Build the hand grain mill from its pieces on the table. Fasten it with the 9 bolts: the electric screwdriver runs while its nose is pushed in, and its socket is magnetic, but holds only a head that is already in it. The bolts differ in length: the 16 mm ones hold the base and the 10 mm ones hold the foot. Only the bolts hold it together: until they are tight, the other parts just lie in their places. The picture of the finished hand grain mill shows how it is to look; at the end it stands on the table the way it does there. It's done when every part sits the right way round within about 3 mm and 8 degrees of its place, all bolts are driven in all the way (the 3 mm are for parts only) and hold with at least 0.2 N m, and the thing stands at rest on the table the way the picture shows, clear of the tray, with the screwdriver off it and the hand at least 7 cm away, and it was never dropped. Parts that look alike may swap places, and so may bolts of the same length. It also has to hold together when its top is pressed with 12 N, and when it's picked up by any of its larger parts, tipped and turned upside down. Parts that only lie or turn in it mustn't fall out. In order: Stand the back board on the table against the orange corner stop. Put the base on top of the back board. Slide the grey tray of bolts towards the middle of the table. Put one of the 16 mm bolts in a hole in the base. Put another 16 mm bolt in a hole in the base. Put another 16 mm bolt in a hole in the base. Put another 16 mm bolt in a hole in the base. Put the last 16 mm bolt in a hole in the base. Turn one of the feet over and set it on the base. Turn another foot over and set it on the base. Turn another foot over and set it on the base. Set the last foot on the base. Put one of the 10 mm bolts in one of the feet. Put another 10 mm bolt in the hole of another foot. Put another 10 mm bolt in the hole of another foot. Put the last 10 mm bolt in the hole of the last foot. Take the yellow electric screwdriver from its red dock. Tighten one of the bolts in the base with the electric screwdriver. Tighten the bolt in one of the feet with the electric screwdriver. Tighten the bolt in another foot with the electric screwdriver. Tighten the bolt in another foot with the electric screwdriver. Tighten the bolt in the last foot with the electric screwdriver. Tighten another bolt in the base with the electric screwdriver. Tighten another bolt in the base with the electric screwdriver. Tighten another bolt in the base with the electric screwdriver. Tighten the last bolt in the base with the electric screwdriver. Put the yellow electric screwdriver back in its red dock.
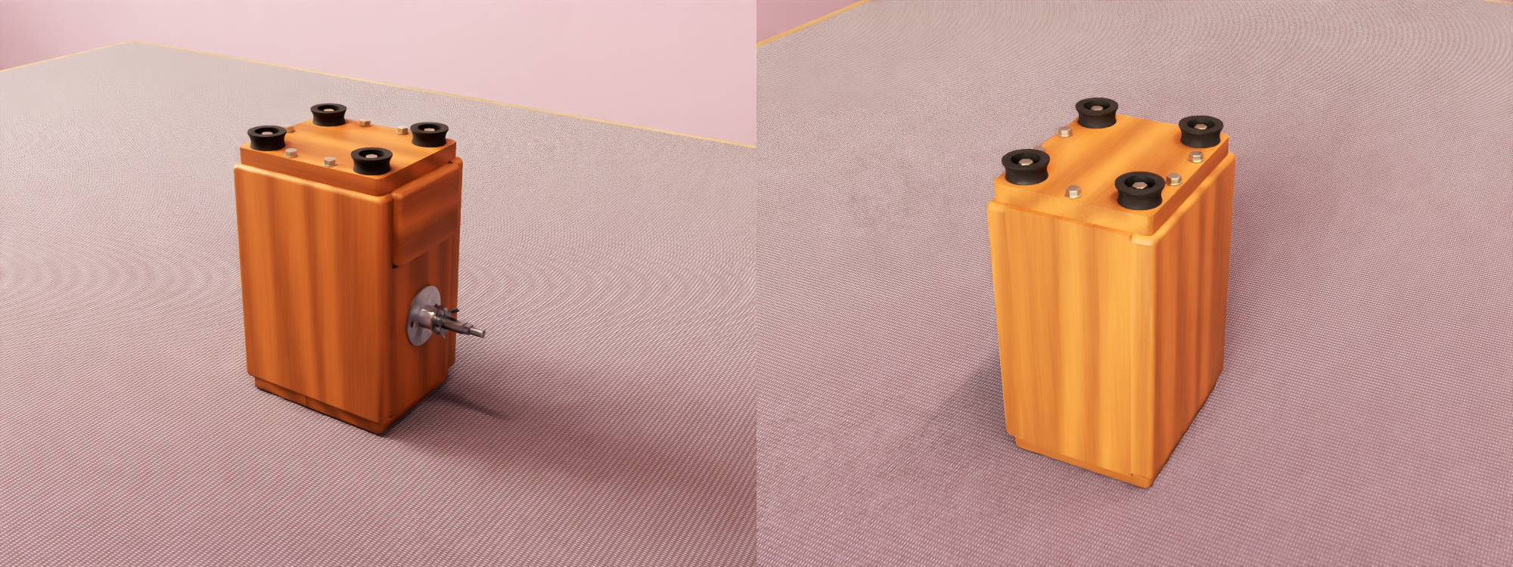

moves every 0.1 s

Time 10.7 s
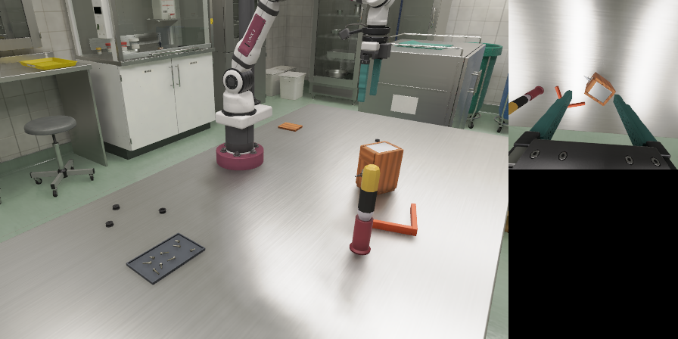C525 R578563498500600499559500581080

hold
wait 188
R500498500
R500494500
R500491500
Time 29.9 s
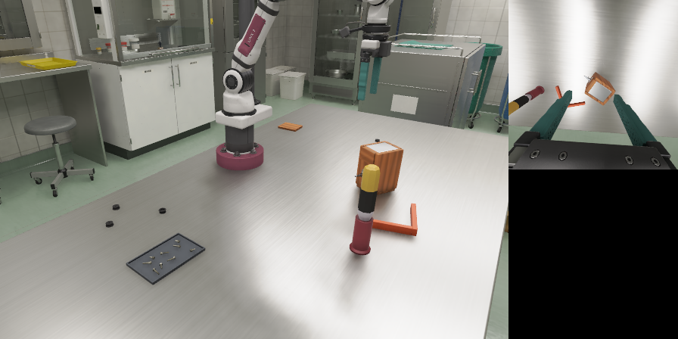C525 R578561498500600500559500581080

R501490500500499500500
R502496500500496500500
R505505499499491499500
R508515499499484497500
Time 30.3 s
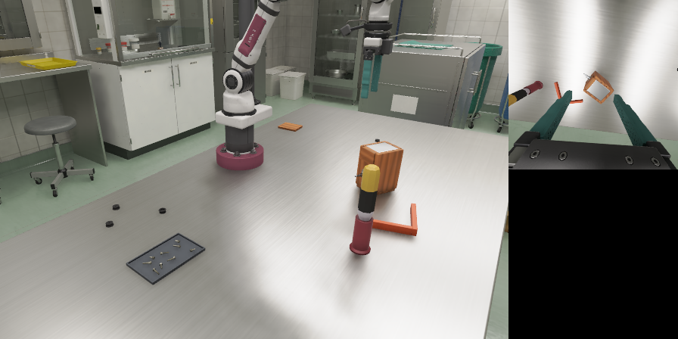C525 R580561498502600499551500586080

R511524499498477496500
R513530499498471495500
R515534498499468495500
R516536498499467494500
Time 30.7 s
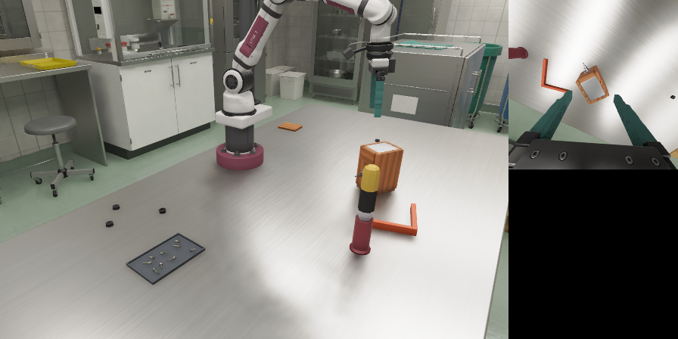C525 R585574497509600500509500600080

R517536498500467494500
R516532498500470494500
R514528498500475495500
R510523498500481496500
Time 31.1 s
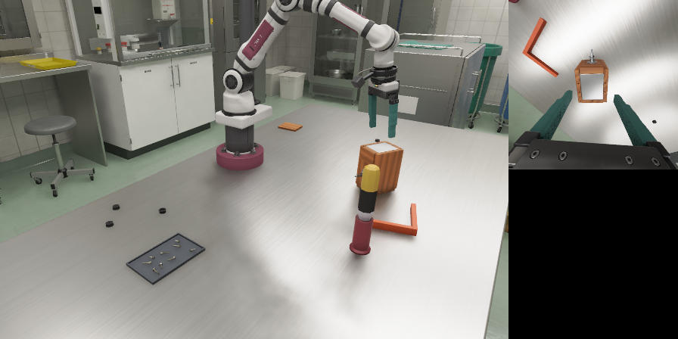C525 R592588496514599505468500595080

R507519499500488497500
R503516500500494498500
R501513500
R501511500
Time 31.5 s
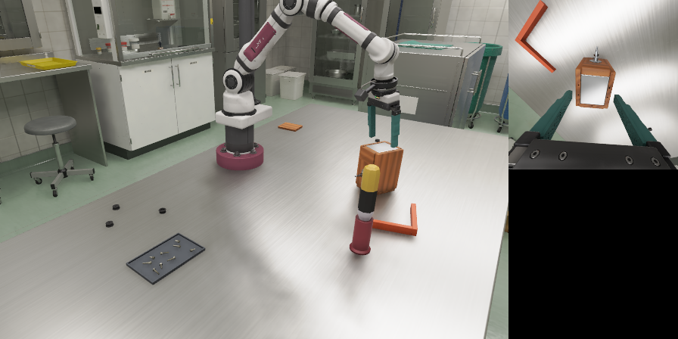C525 R593595496516598506460501592080

R500508500
R500505500
hold
R500500500
hold
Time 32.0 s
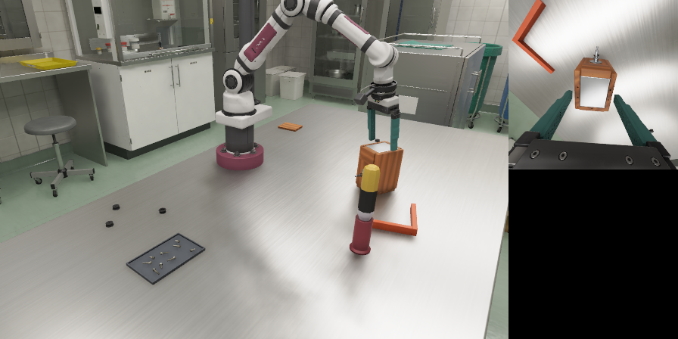C525 R593596496516598506461501592080

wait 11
R500502500
R499504500
R499506500
R499506500
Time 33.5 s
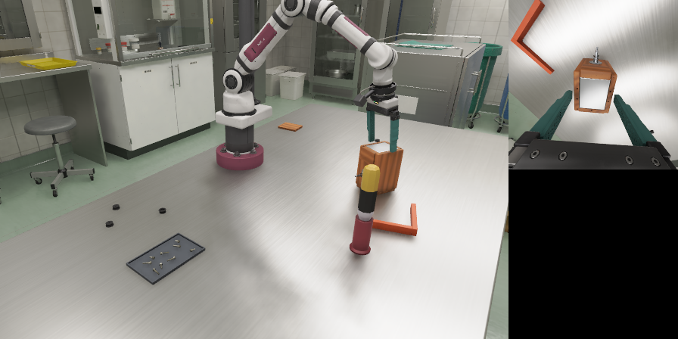C525 R593598496516598506461501592080

R500506500
R500506500
R500505500
R500505500
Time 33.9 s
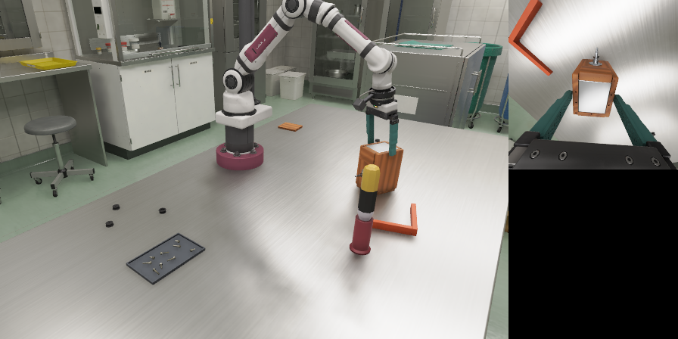C525 R593600496516598506461501592080

R500506500
R500506500
R500504500
R500502500
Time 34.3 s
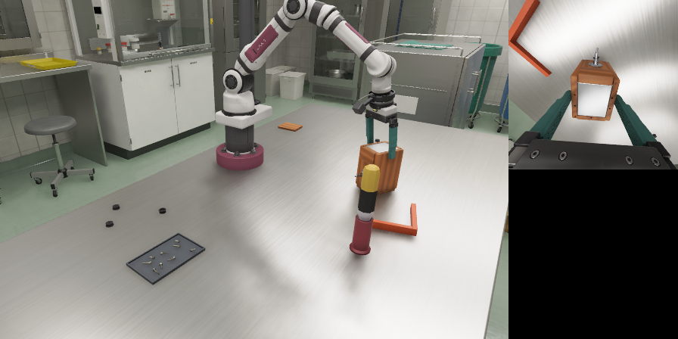C525 R593603496516598506461501592080

R500501500500500500475
R500500500
hold
hold
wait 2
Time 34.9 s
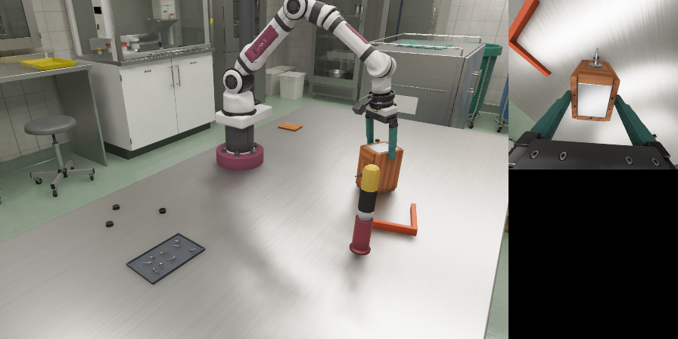C525 R593603496516598506461501592078

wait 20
R500499500
R500495500
R500490500
R501484500
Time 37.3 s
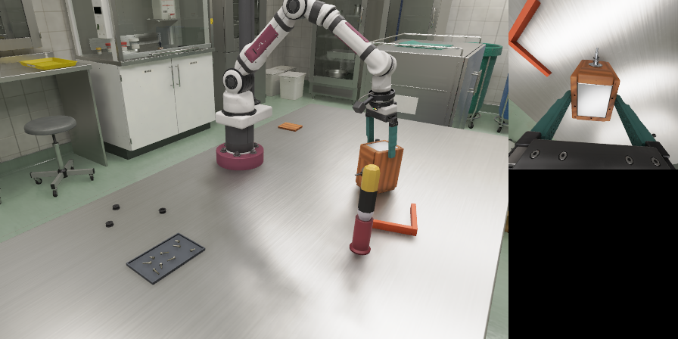C525 R592601496516599506461500592078

R501481498500501500500
R500483494500503500500
R499488487500506499500
R498494479500511499500
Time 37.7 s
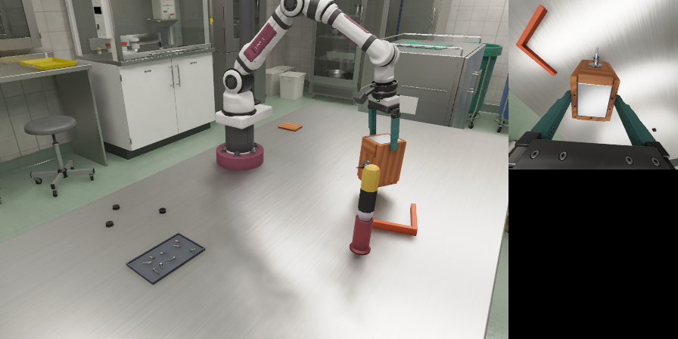C525 R592595493516598506465500594078

R497497470500515500500
R497498463500519500500
R496498458499521500500
R495498456499522500500
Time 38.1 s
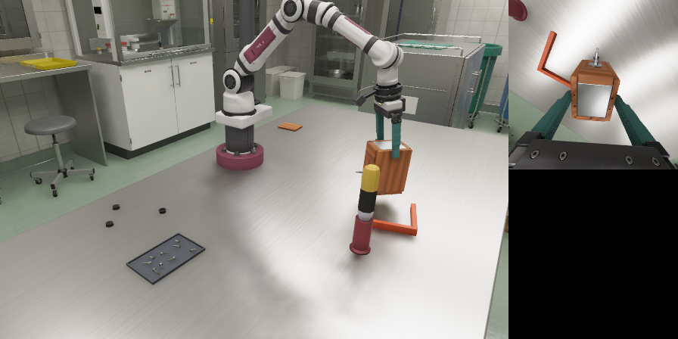C525 R591595478517599502491500600078

R496497456499521500500
R496497458500521499500
R495498461499520499500
R496499468499516500500
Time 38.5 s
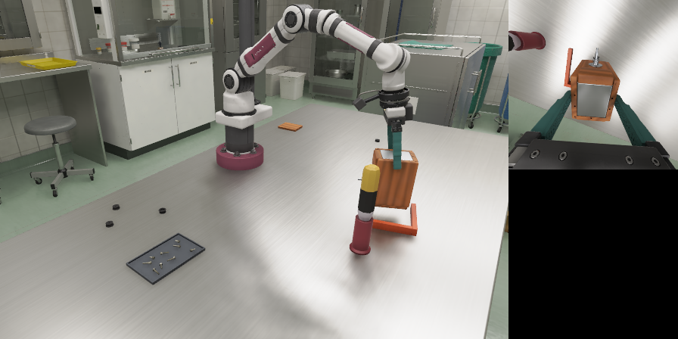C525 R589595460517599496523500597078

R498501476499512500500
R499505485499508499500
R499509493
R499510498500501500500
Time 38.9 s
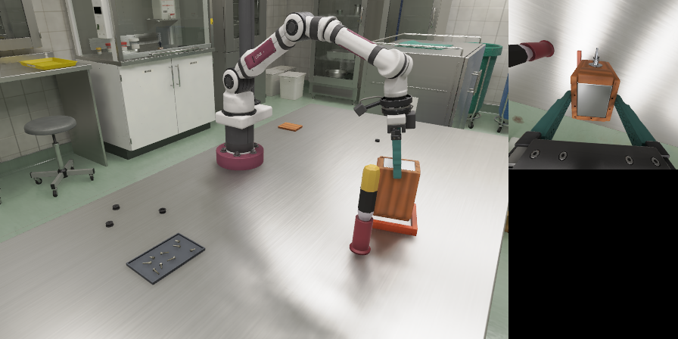C525 R588597453517598493535501594078

R500509500
R500506501
R500503501
R500501501
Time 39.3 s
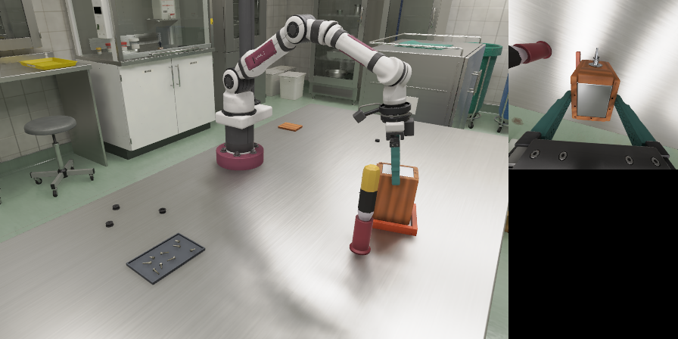C525 R588601453516598494535500594078

hold
hold
hold
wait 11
R501499498
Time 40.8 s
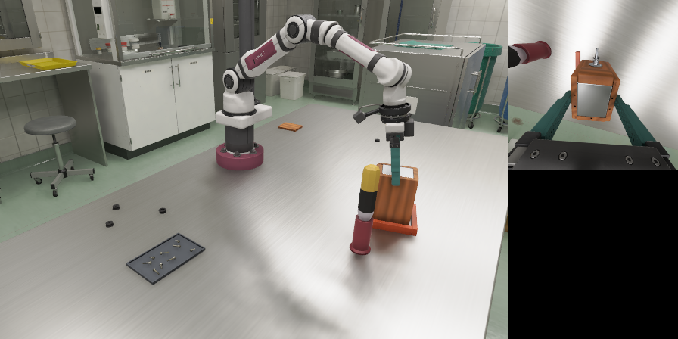C525 R589601453516598494535500594078

R502499496
R502500496
R501500497
R501499498
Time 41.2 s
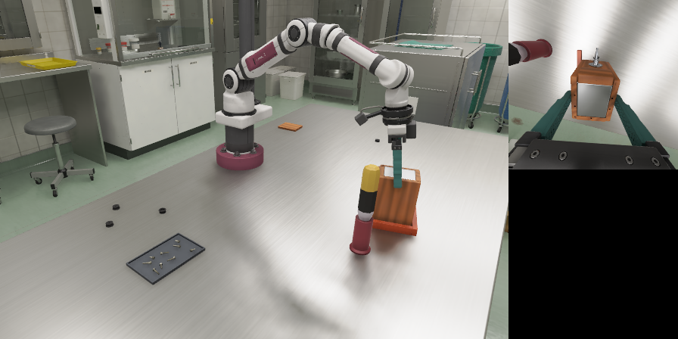C525 R589602451516598494535500594078

R501499498
R501499498
R501499498
R500499499
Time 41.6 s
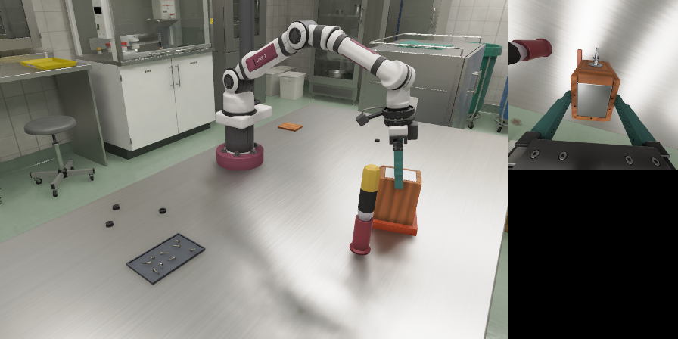C525 R590603451516599494535500594078

R500500499
R500500499
R500501499
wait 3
R500502500499500500514
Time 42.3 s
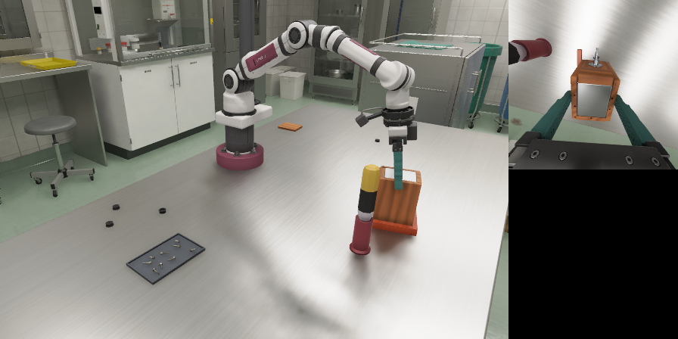C525 R590603451516598494535500594078

hold
hold
hold
hold
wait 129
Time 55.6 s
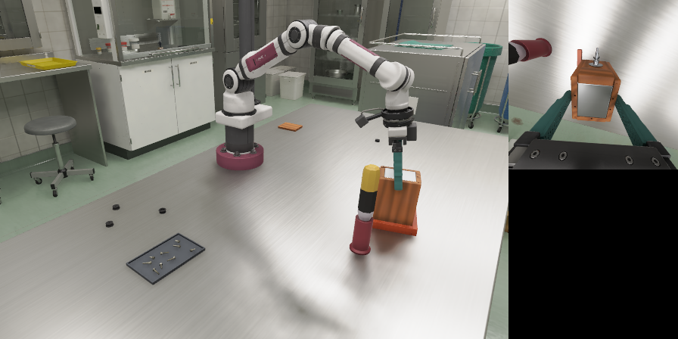C525 R590603451516598493535500594080

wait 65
R500498500
R500496500
R500494499
R500492499
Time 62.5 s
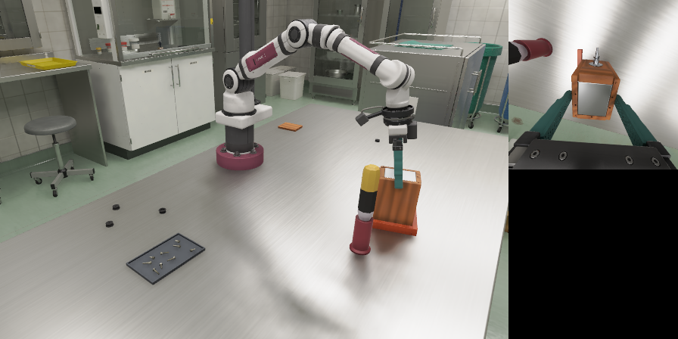C525 R590602451516598493535500594080

R500491500
R500491500
R500488500
R500486502
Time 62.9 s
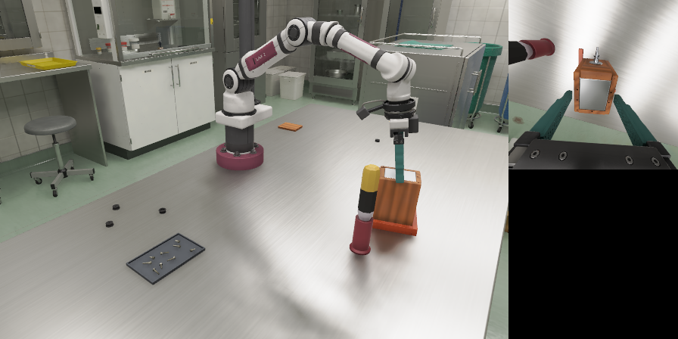C525 R590597451516598493535501594080

R500488509501500501500
R500492517
R498494529501501501500
R495495540501502502500
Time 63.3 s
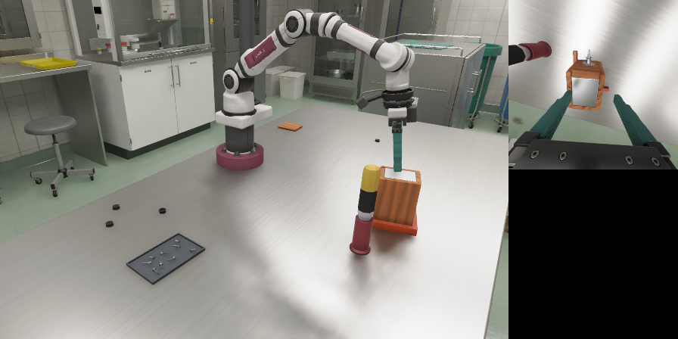C525 R589593458515599494536500593080

R492495548501502503500
R490496553501502503500
R489498554502501503500
R489500554503501504500
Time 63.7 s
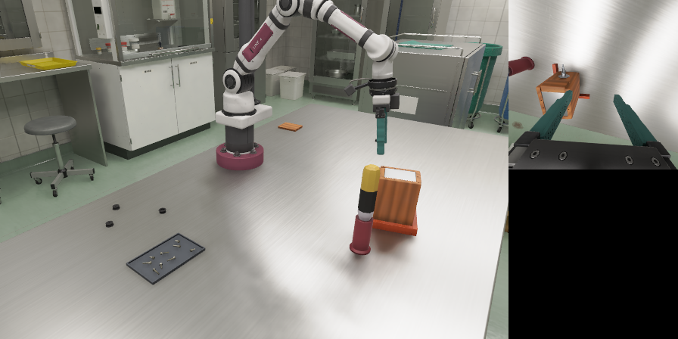C525 R586592480512599494538501592080

R489505553503502504500
R488509553502502503500
R488511554502502503500
R488512554503502503500
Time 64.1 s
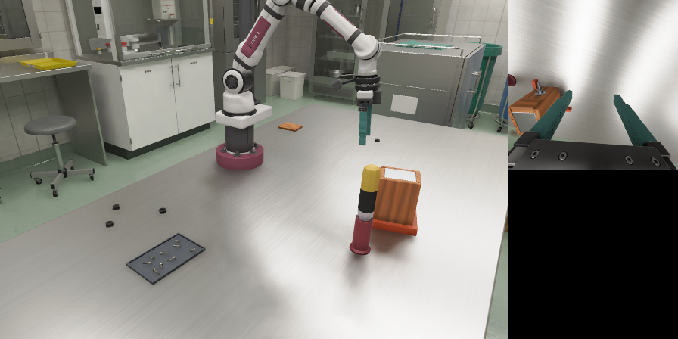C525 R581595503508600495541501591080

R488513552503502503500
R488513551502501503500
R488514552502501503500
R488514552503502503500
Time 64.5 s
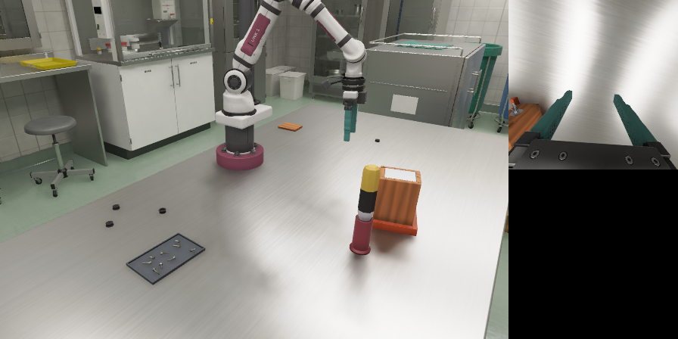C525 R576601525504600496543501590080

R487514551503502503500
R487514551503502503500
R487513552503502503500
R488513551503501503500
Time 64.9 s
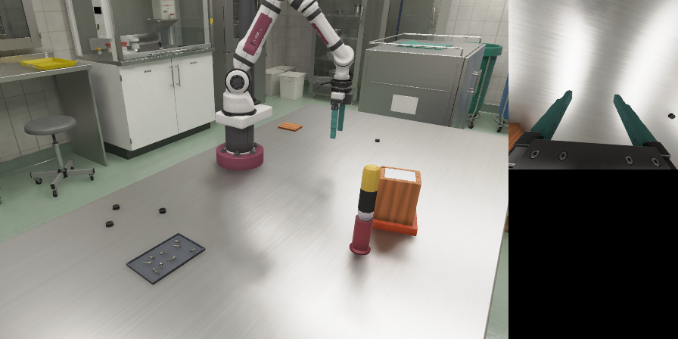C525 R571606547500600499546501589080

R488514552503501503500
R488514553503502502500
R488513553503502502500
R488512553503502503500
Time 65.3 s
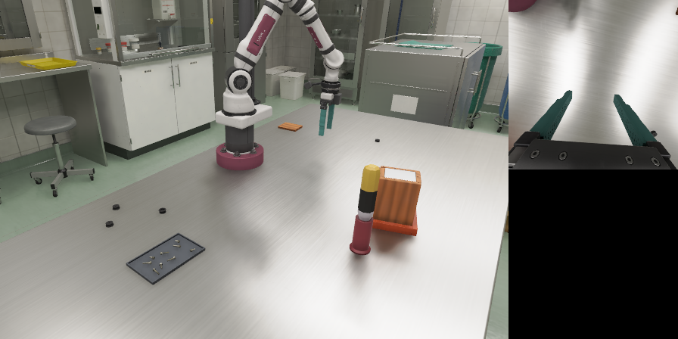C525 R566612570497600500548501588080

R488513553
R487513553503502502500
R486512552503502503500
R486510552503502503500
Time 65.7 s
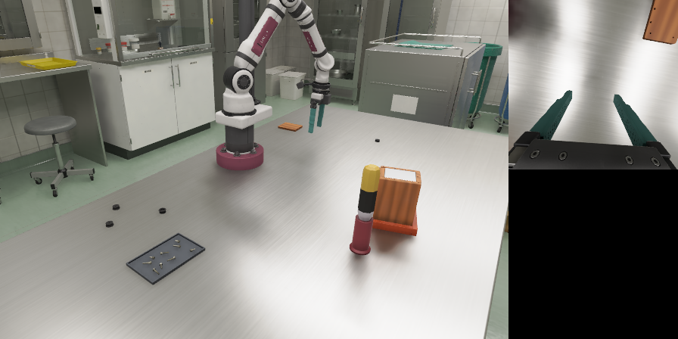C525 R560617592494600502550502586080

R486509553504502503500
R485509554504502503500
R484507552503502503500
R482506551503502502500
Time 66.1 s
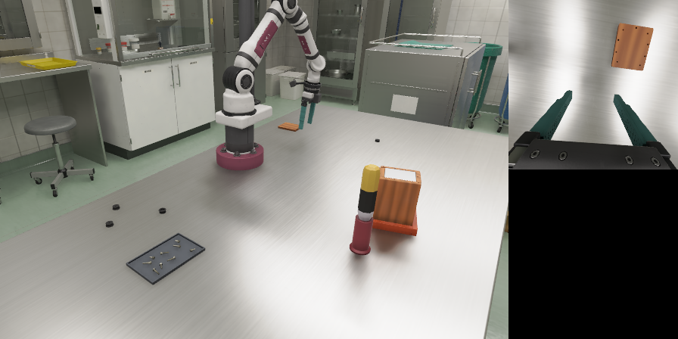C525 R554621615490599504553502585080

R481505550504502502500
R480505548504502503500
R481504542
R483503535502501502500
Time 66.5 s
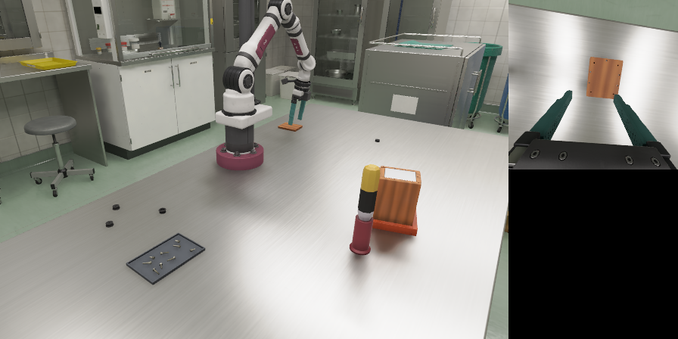C525 R545623635487599507555501584080

R488504524
R493507514502501501500
R497510507
R499511502
